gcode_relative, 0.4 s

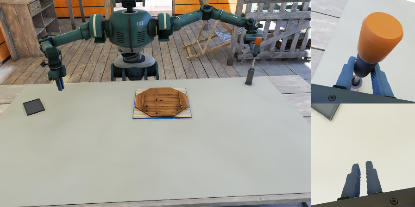R 399 -400 120, 0 0 -100, -98 18 0, 12. L 215 778 227, 80 0 -60, 0 -100 0, 29. Base. Camera 1610 95 793, -83 3 -55, 5 100 -1

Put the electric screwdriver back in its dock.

T2 G91 G1 X0.2 Y1.1 Z-30.9 A0.2 B0.0 C0.2 S0.1
